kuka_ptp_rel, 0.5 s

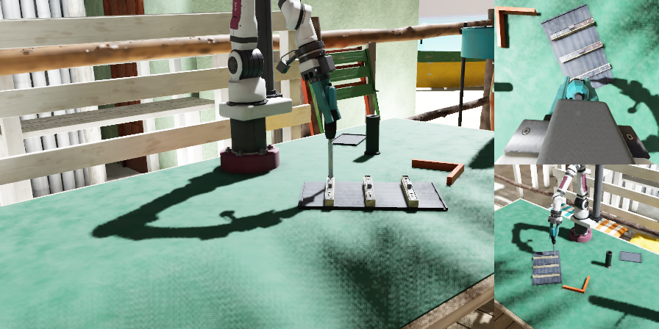R joints 3 -1 138 10 27 -40, 320 9 178, 34 9 -93, 27 -96 0, 27. Camera 1165 -850 396, -78 56 -26, 60 80 -5

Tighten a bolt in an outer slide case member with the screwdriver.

PTP_REL {A1 0.05, A2 0.08, A3 0.00, A4 0.13, A5 -0.08, A6 -0.14}
GRIP(0.4)
